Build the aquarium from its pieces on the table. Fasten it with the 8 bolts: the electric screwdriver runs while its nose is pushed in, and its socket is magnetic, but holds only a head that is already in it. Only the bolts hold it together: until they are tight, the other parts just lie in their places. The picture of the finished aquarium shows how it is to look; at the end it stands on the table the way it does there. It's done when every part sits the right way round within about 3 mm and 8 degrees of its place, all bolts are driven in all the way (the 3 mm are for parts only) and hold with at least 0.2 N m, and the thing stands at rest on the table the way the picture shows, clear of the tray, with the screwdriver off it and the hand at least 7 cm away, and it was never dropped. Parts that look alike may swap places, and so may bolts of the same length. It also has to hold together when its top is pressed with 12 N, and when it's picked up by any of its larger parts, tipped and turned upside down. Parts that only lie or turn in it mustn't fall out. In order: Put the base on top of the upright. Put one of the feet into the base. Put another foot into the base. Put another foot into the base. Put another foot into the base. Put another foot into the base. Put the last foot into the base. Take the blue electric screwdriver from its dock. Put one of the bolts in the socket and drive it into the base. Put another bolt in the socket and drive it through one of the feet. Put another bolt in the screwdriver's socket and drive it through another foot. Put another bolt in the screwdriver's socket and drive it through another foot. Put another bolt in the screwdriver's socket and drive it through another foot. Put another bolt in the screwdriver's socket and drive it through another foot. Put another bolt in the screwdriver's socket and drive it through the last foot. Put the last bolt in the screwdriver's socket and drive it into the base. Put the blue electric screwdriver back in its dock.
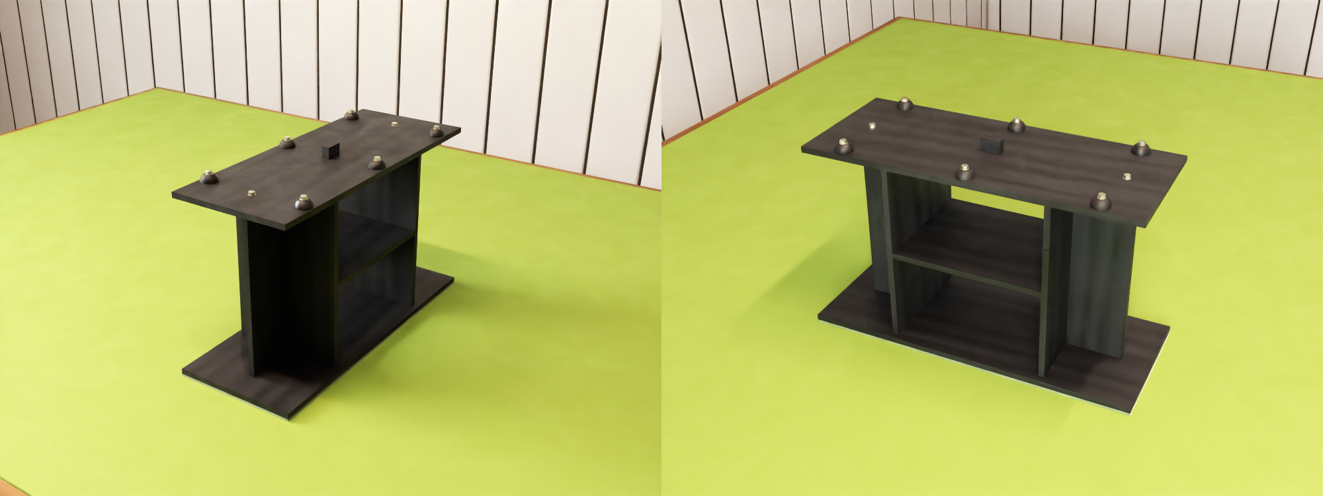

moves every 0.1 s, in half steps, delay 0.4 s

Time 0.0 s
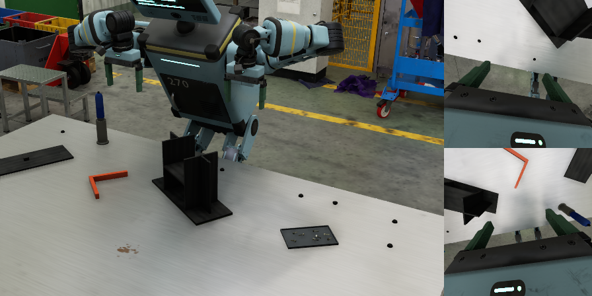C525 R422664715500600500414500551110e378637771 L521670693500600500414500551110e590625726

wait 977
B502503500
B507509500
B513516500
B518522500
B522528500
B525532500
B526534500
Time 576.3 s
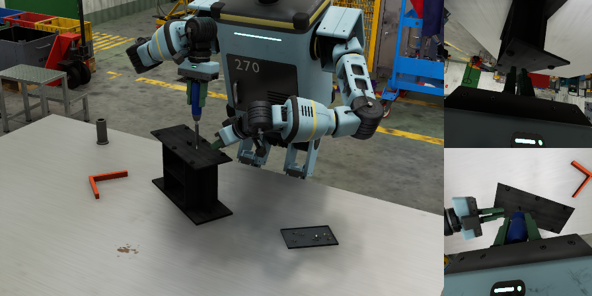C525 R483654656493599488413500549029e440632714 L501687648456569557421499439009e598654638

R515512473500500498500e516480491 L569520447464580501500
R504514487 L562528451464580505500
R501506496 L554534453465580511500
R502508500 L550548455466578515500e545496499
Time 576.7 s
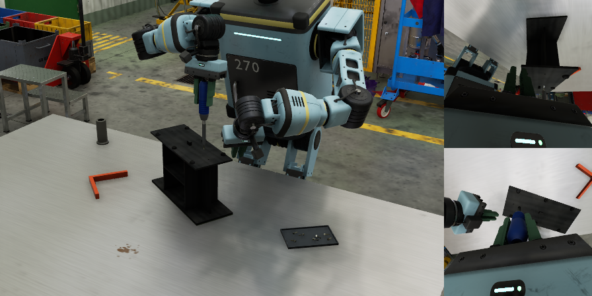C525 R490653647493599489413499549029e447623709 L515689639492584554401499486009e592648636

R502506500 L545554458469578520500
L539552460474578524500
L537556462479578527500
L535552462484580532500
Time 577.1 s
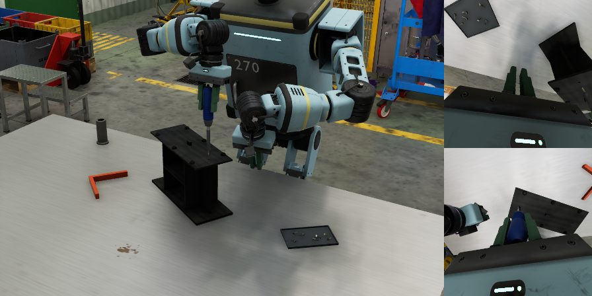C525 R492655643494599488413500549029e449621708 L529694628513595528410499544009e596644635

L536552466488578533500e584510520
L533550469493576534500
L531548473498572533500
L528542478502568530500
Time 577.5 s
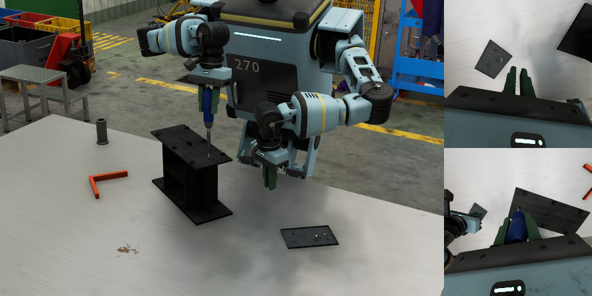C525 R492656643494599488413500549029e449621708 L539707618501600501457499590009e615647637

R500500500 L527542480504562528500
L527552482507558527500
L527556484509554525500
L518554490505538517500
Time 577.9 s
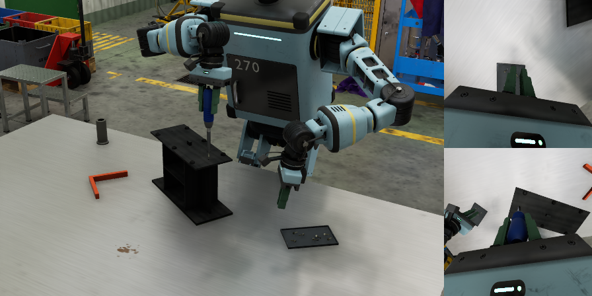C525 R492656643494599488413500549029e449621708 L546718612478597504511498599009e628650642

L507548496502518508500
L502538500
L500526500
L500516500
